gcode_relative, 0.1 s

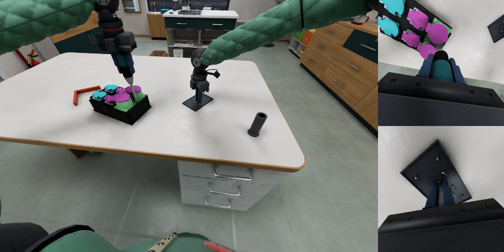R 766 33 15, 0 0 -100, -86 -51 0, 11. L 635 312 220, 1 -1 -100, 0 -100 1, 36. Base. Camera 142 13 452, 69 8 -72, 12 -99 0

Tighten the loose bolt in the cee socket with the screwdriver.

T1 G91 G1 X0.0 Y0.0 Z0.0 A0.0 B0.0 C0.0 S11.3
T2 G91 G1 X1.5 Y-0.8 Z0.0 A0.0 B0.0 C0.0 S30.0
